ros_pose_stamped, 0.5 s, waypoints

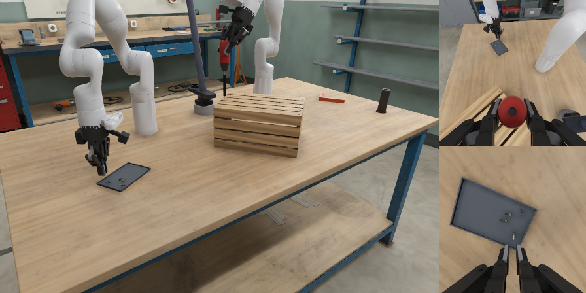R 364 -599 59, 0 1 -100, 79 -61 0, 11. L 285 -83 352, -4 -58 -81, -100 8 -1, 37. Camera 1245 -787 534, -73 52 -44, 58 82 0
right_pose: {position: {x: 0.3644, y: -0.5985, z: 0.0591}, orientation: {x: -0.897, y: -0.442, z: 0.000, w: 0.003}}
right_gripper: {position: 0.0110}
left_pose: {position: {x: 0.2850, y: -0.0829, z: 0.3516}, orientation: {x: 0.645, y: -0.700, z: 0.209, w: 0.221}}
left_gripper: {position: 0.0368}

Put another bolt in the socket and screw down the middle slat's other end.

right_pose: {position: {x: 0.3644, y: -0.5985, z: 0.0592}, orientation: {x: -0.897, y: -0.442, z: 0.000, w: 0.003}}
left_pose: {position: {x: 0.2851, y: -0.0829, z: 0.3424}, orientation: {x: 0.645, y: -0.700, z: 0.210, w: 0.222}}
left_gripper: {position: 0.0271}
